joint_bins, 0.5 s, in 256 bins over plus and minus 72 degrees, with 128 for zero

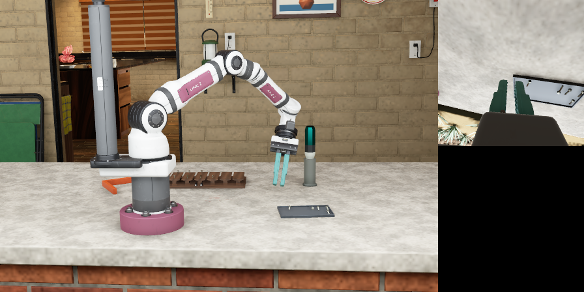R joints 46 59 70 -47 97 -71, 220 -336 67, -54 13 -83, -1 -99 -16, 10. Camera -1460 -347 487, 98 11 -18, 11 -99 -2

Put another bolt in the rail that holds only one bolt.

133 148 106 107 147 128 32
